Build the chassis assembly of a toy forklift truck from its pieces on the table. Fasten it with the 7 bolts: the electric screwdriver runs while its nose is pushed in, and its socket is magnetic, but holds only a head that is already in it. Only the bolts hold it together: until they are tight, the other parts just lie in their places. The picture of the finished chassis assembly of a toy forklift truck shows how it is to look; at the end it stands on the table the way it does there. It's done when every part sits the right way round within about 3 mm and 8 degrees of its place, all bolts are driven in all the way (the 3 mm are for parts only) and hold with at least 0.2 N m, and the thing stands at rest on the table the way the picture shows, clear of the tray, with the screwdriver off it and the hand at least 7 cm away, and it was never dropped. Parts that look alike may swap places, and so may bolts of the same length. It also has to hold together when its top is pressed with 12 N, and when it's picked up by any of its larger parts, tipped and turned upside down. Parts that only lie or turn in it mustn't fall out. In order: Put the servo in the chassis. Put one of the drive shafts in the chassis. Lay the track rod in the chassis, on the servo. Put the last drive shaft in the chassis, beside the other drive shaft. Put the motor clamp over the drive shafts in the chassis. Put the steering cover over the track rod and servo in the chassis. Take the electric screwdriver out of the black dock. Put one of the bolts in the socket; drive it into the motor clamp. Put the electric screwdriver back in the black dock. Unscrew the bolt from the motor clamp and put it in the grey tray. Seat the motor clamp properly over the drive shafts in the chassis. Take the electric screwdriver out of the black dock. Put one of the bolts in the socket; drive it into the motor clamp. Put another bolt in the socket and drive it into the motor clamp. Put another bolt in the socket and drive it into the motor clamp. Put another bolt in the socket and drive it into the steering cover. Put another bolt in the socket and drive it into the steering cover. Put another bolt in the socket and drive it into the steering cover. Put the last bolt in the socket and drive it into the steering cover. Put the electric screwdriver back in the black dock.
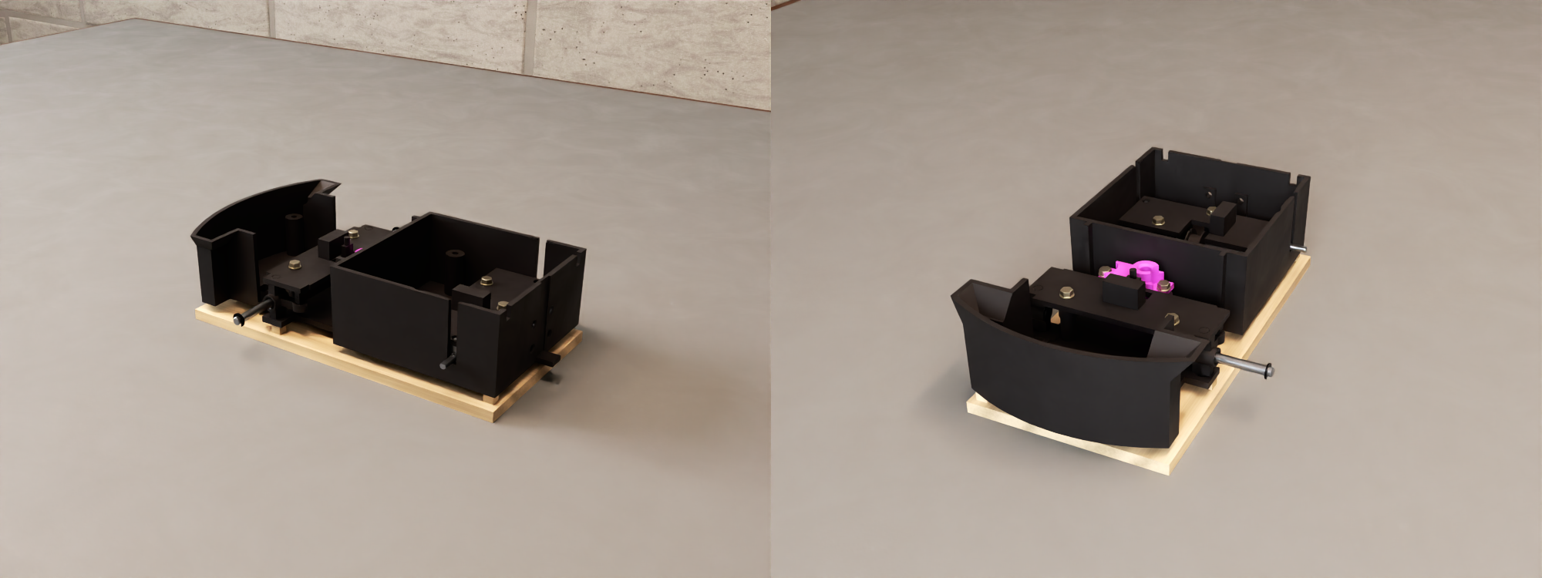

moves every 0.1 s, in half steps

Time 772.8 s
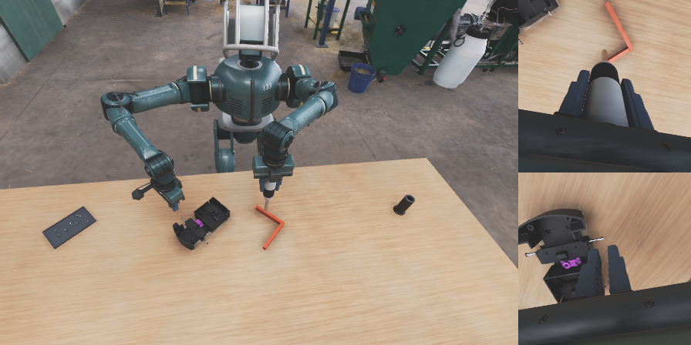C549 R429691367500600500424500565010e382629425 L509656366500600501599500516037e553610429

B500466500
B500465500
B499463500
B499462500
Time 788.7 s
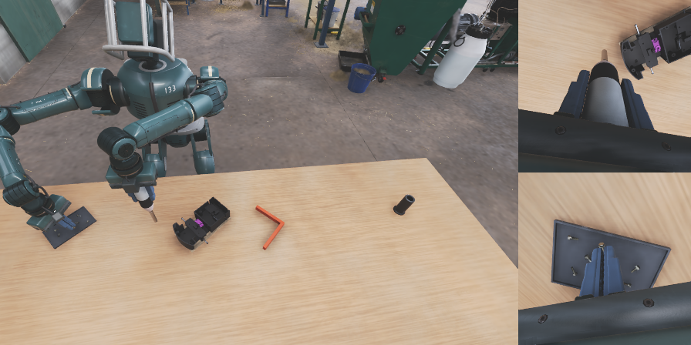C549 R341711356517598506479509403001e288640412 L419655353500600501599500516037e461610415

R578490498508486467500
R580488497507484465500
R579486495504486464500e522512482
R577486496504486464500
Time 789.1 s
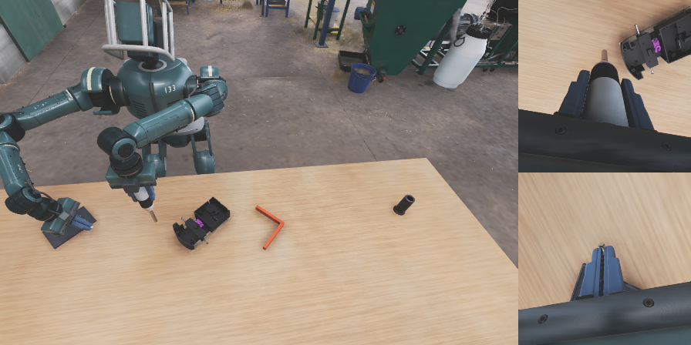C549 R358708355540591513493517402001e292643407 L419655353500600501599500516037e461609415

R578486498502486465500
R576488499503488467500
R575484497502488465500
R577486496501488463500
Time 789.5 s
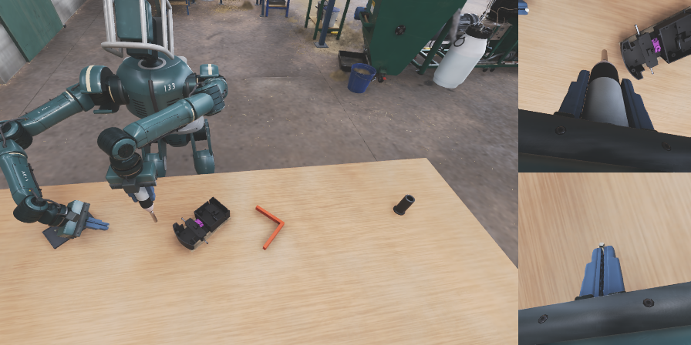C549 R374705354560577520508519402001e298649403 L419656353500600501599500516037e461609414

R577486496501490463500
R577484496500490464500
R575484497500490464500
R572484501500492464500
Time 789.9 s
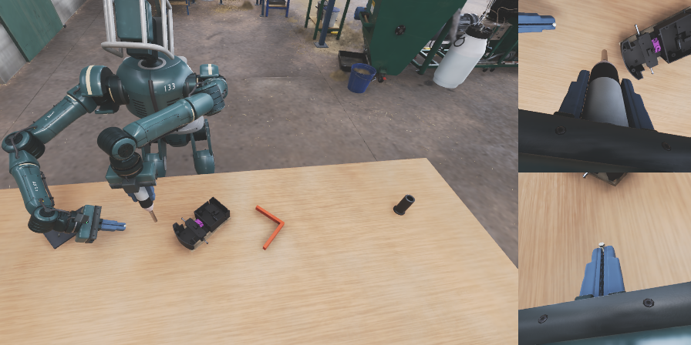C549 R389702353575561525519516403001e306656400 L419655353500600501599500516037e461609414

R572484501499492462500
R571484497497494463500e541534488
R572484496497494463500
R571482495498496465500
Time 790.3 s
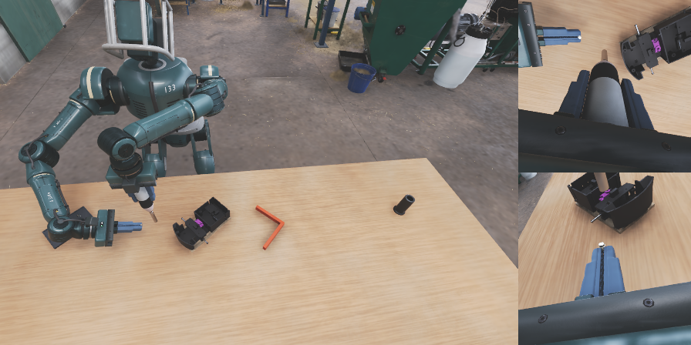C549 R407698353588536529529507405001e316665397 L419656353500600501599500516037e461610415

R562484497498496470500
R545490499498498479500
R524494499498500488500
hold
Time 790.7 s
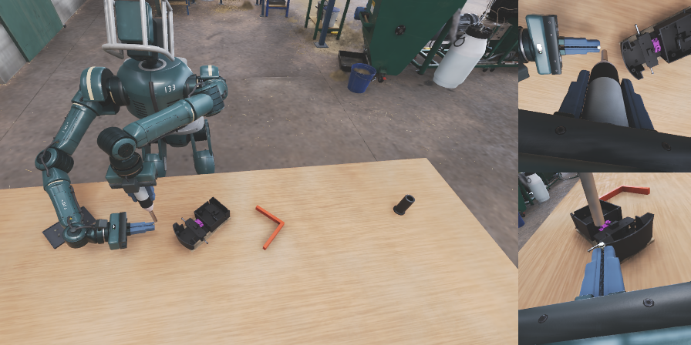C549 R416696352593522531532501405001e325670397 L419655353500600501599500516037e461610415

hold
hold
hold
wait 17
L493504499
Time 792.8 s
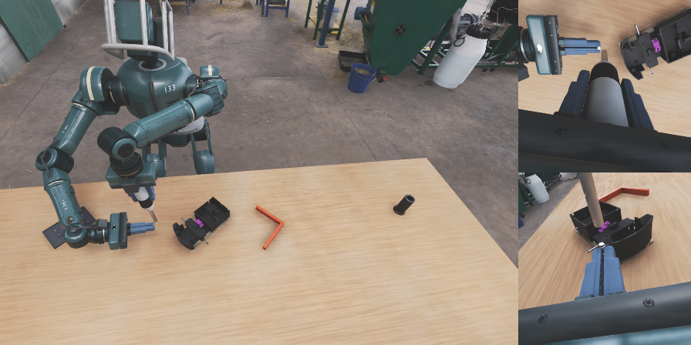C549 R417696352593521530531500405001e324670397 L419655353500600501599500516037e461610415

L486514498
L486518498
L490512498
R501498502 L496508500
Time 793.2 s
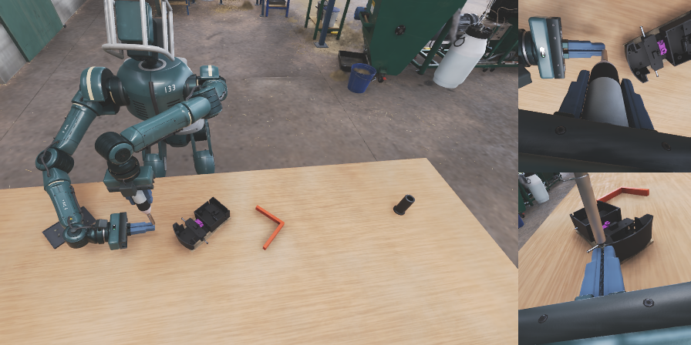C549 R417696352593521531531500405001e324670397 L416659352500600501599500516037e459611414

L500506500500498500500
L500504500500466500500
L500502500500424500500
L498500501500402500500
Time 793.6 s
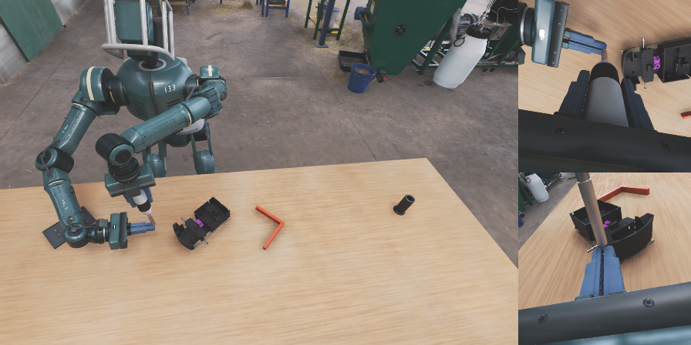C549 R417696352593522531531500405001e324670397 L417660352500600501587500550037e459611414

L497500499500398500500
L497500499500398500500
R500496500501500497500 L499500498500398500500e492486506
L499500498500396500500
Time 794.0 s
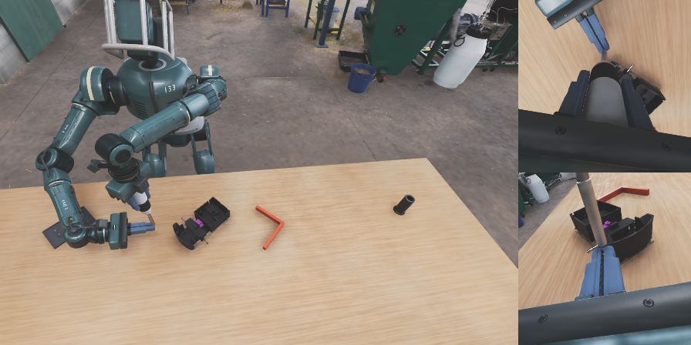C549 R417696352593521531531500405001e324670397 L416660352499600501528500596037e458609414

L499500498500400500500
L497504499
L500506500498498501500
L500506500498514501500
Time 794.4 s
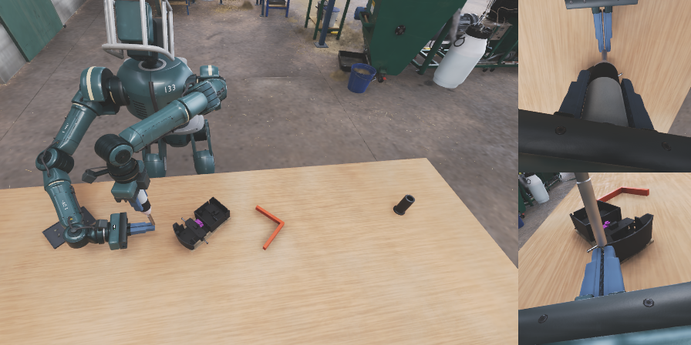C549 R417696352593521530531500405001e324670397 L416660352499600500499500600037e457608415

L500502500500504500500
L500500500500498500500
L500498500
hold
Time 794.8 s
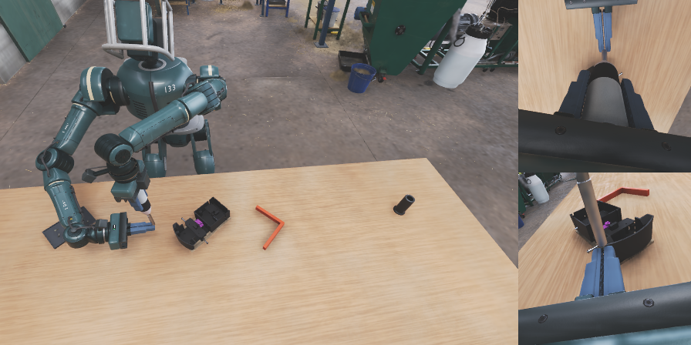C549 R417696352593521530531500405001e324670397 L416660352499600500498500600037e457608415

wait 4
L500500500
L500496500
L499492498
hold
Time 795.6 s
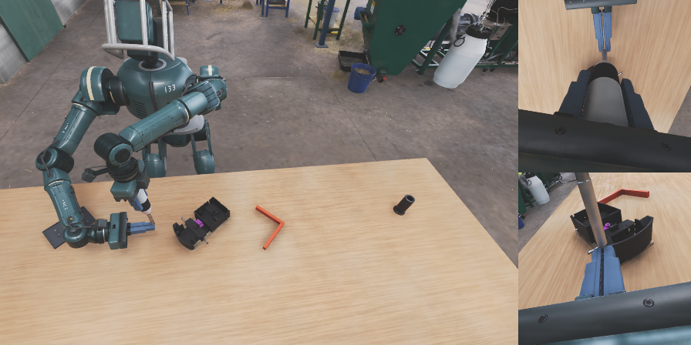C549 R417695352593520531531500405001e324670397 L416659351499600501498499600037e457608415

hold
hold
hold
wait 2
L501496502
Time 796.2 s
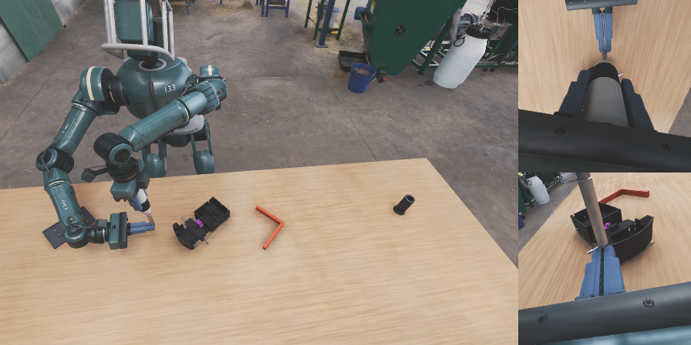C549 R417696352593520531531500405001e324670397 L416659351499600500498500600037e457608415

L501494502
hold
hold
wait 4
L500490500
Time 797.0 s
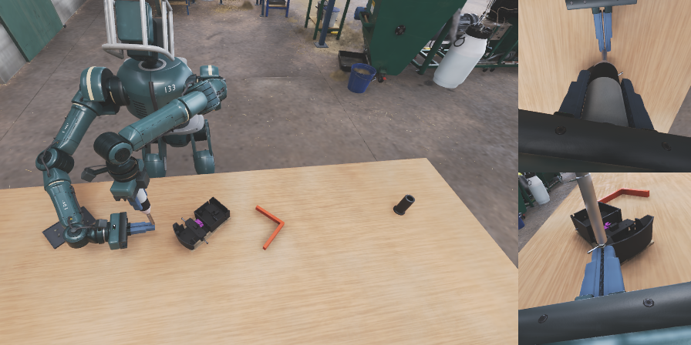C549 R417696352593520531531500405001e324670397 L416659351499600500498500600037e457608415

L499484503500504500500
L499486503500522500500
L501494502500544500500
L500498500500568500500
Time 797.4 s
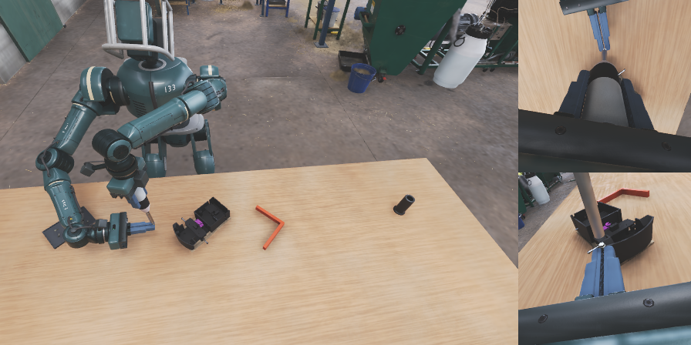C549 R417696352593520531531500405001e324670397 L416657352499600500510500599037e457608415

L500498500499584498500
R500500500 L500498500500588500500
L501498502500590500500e502502499
L501498502500592500500
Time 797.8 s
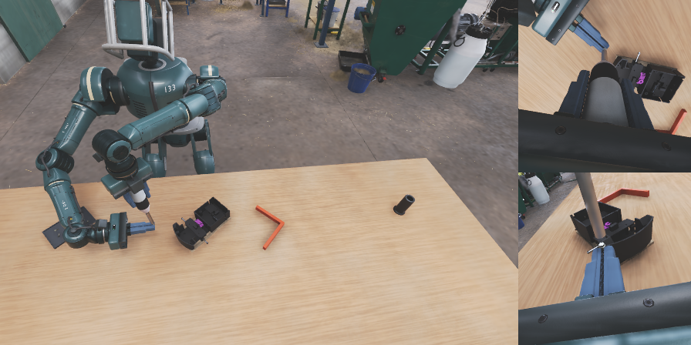C549 R417696352593520531531500405001e324670397 L416657352499600500572500570037e457610414

L498496501500588500500
L500498500500576500500
L500500500500558500500
L505498504500532500500
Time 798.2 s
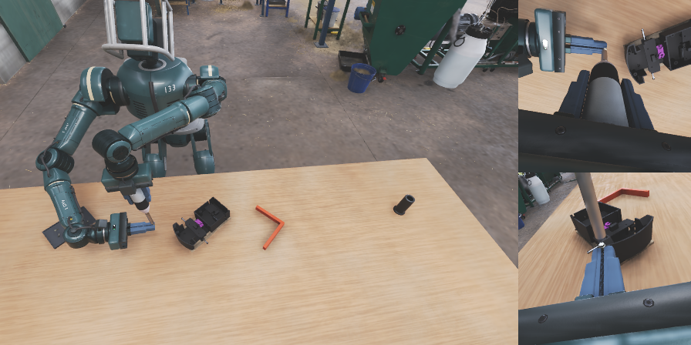C549 R417696352593520531531500405001e325670397 L416657352500600500597500525037e458611414

L510500506500512500500
L514500506
L513500507
L507498505
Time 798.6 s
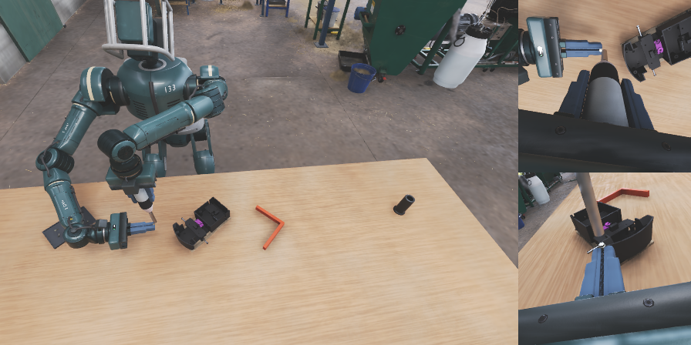C549 R417696352593520531531500405001e325670397 L419657353500600501599500515037e462611414

hold
hold
hold
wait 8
L493500499
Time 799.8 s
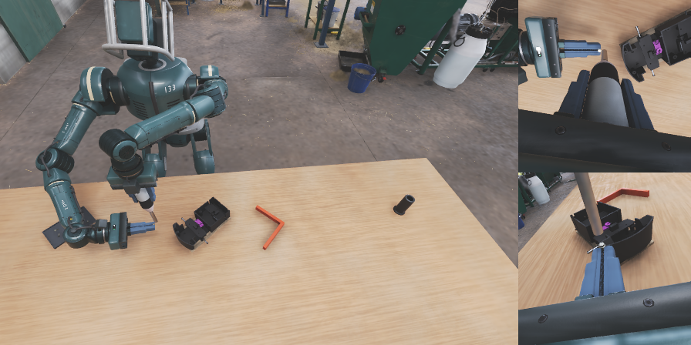C549 R417696352593520531531500405001e325670397 L419657353500600501599500515037e462610414

L487504496
L487508493
L494508497
L499506498
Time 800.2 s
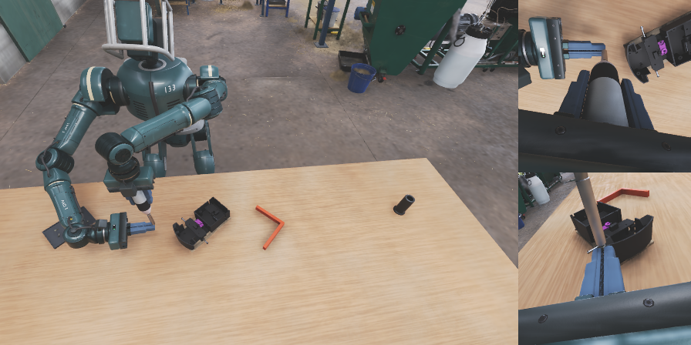C549 R417696352593520531531500405001e325670397 L416659352500600501599500515037e460612414

L500504500499498498500
L500502500499478498500
L500502500499450498500
L503500501500434500500
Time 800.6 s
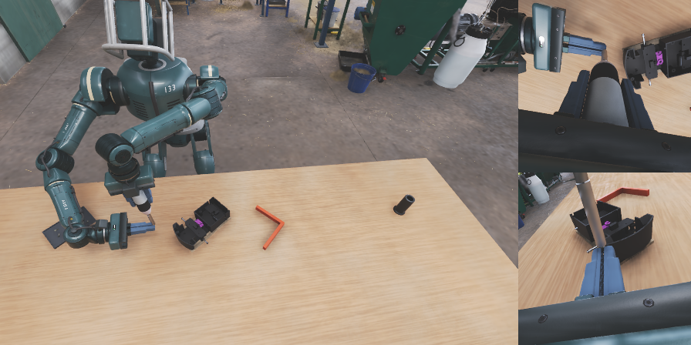C549 R417696352593521531531500405001e325670397 L416660352500600501592500539037e459612413

L500500500499432498500e498488505
L500500500499432498500
L497500499499432498500
L499500498500432500500
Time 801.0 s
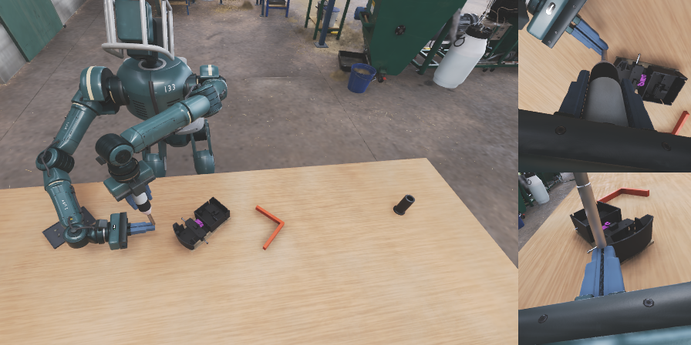C549 R417696352593521531531500405001e325670397 L416660352500600501561500579037e459610414

L499498498500432500500
L499498498499432498500
L501498497499432498500
L501498497500432500500e494490505
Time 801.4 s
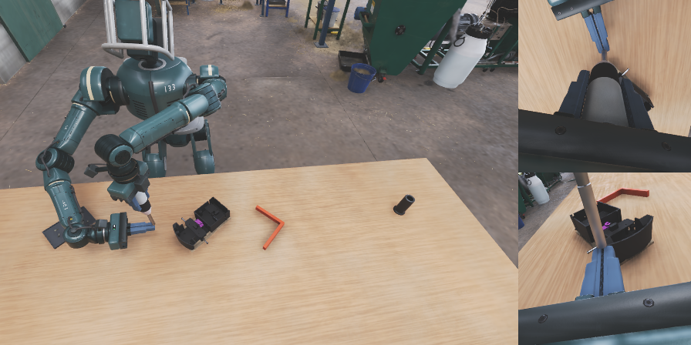C549 R417696352593520530531500405001e325670397 L416660352499600501515499599037e458610414

L502498499497434499500
L500500500497468499500
L501502502499508498500
L502502499499516498500
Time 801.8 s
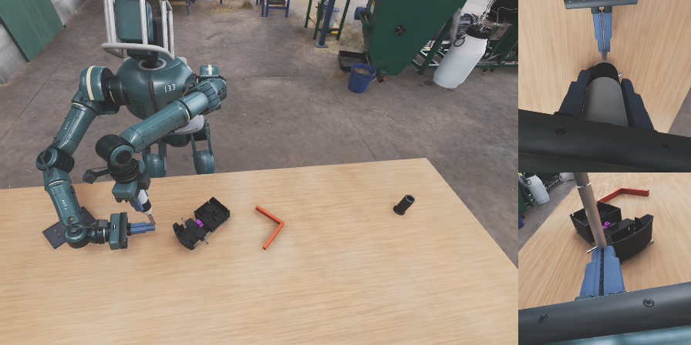C549 R417696352593521530531500405001e325670397 L416660352499600501499499600037e458608415

L500500500499504498500
R498496501500498500500 L502498499
L502496499
L502496499
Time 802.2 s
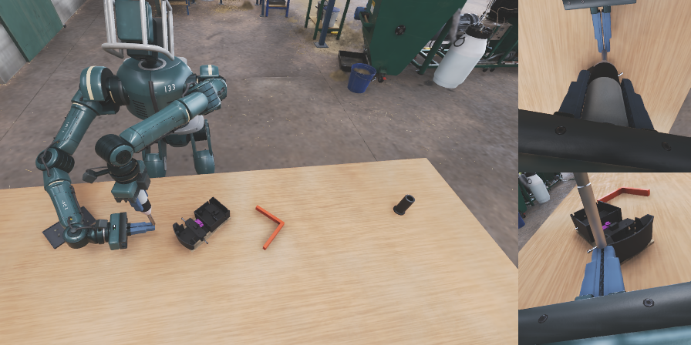C549 R417696352593521531532500405001e325670397 L416660352499600501499499600037e457608415

hold
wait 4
L500494500
hold
L501494502
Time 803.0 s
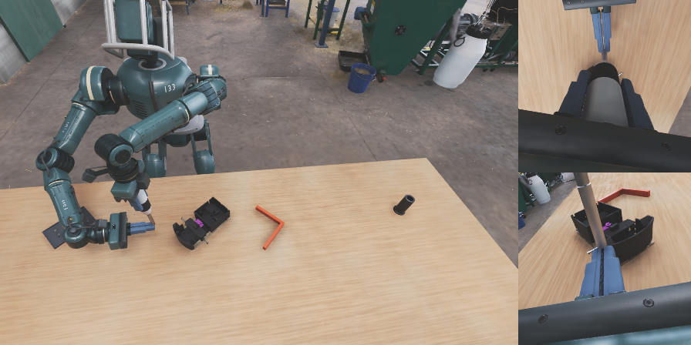C549 R417695352593521531532500405001e325670397 L416660352499600501499499600037e457608415

hold
hold
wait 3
L502496499
R500504500500500500515
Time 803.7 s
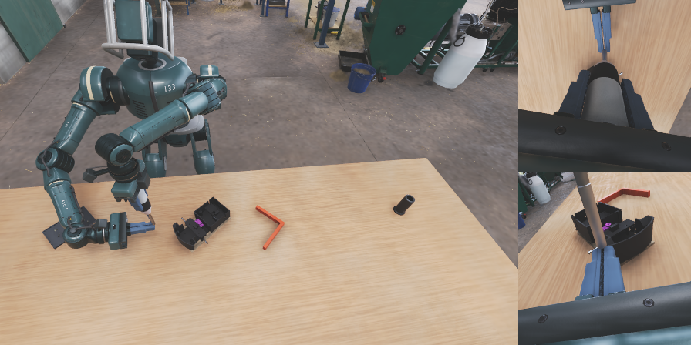C549 R417695352593521531532500405002e325670397 L416660352499600501499499600037e458608415

R500504500500500500507
hold
L499488503
L502474504500504500500
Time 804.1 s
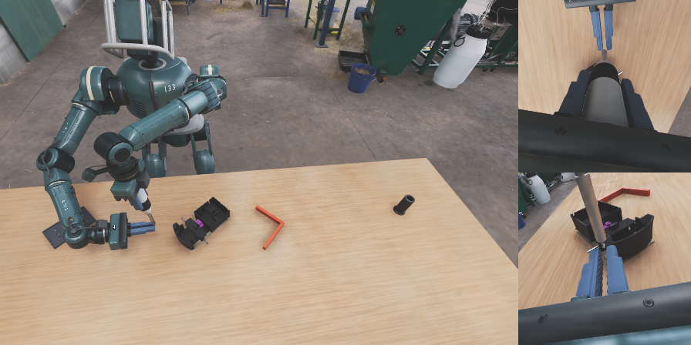C549 R417696352593520531532500405007e325670397 L417659352500600500499500600037e457608415

R508498507500502500500 L514474511500516500500
R520498517500506500500 L530488518500528500500
R537502528500510500500 L540496525501536502500
R552506539500514500500 L538496525501538502500
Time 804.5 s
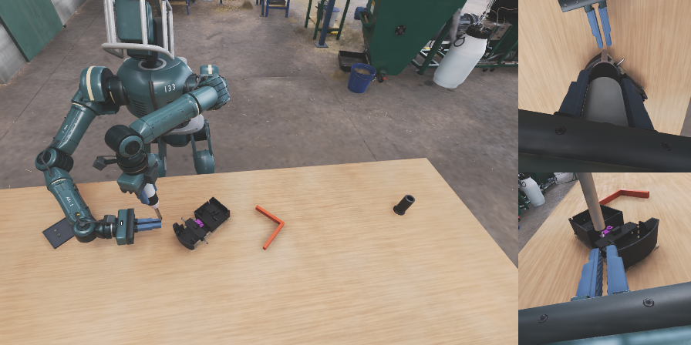C549 R421696356594521527528500404007e323671398 L422656355500600500517500598037e465605417

R563506548500518500500 L536496526500538500500
R568504557500520500500 L537496528500538500500e546488519
R571502558500520500500 L539494527500536500500
R571504555500518500500 L538496525500536500500
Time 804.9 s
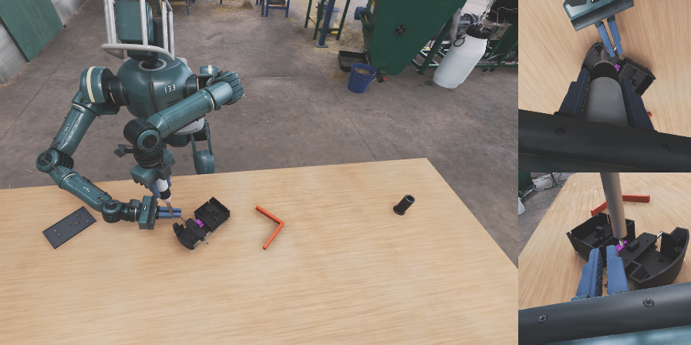C549 R436697367597521514514500401007e320675400 L430656361500600500544500590037e476603421

R574506556500518500500 L539496523502538499500
R574506556500520500500 L539498523502538499500
R574504556500520500500 L540498525500536500500
R571504554500518500500 L539498527500536500500
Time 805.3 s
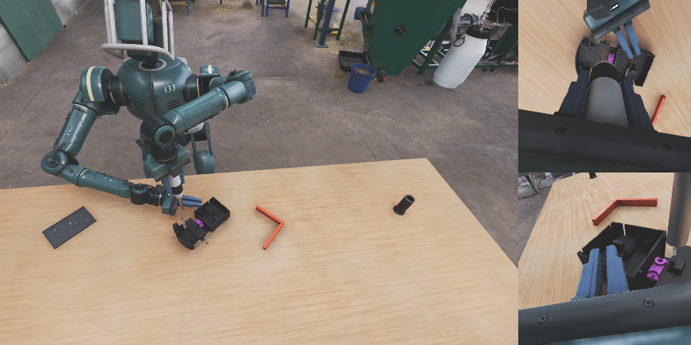C549 R454699380598521499499501400007e327673398 L440656366500600500570500571037e485603425

R560504546500516500500 L538498525500538500500
R545506535500514500500 L536498526500538500500e537500524
R526510520 L537498524500536500500
R511514508 L537496524502536499500
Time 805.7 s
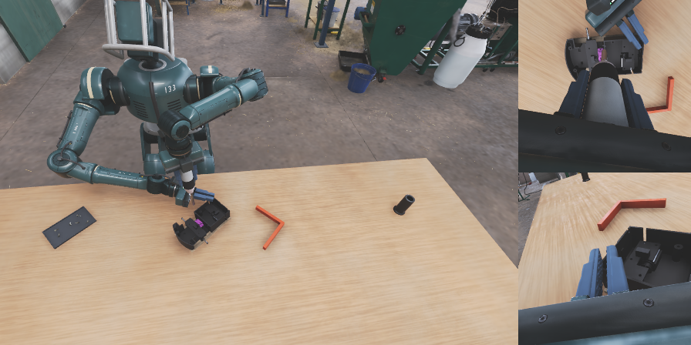C549 R463700387597521491491501400007e336668394 L448656372500600500587500549037e494604430

R500512500 L537498524502538499500
R500508500 L535500525500538500500
R500508500499500503500 L535504525500536500500
L536512522500534500500
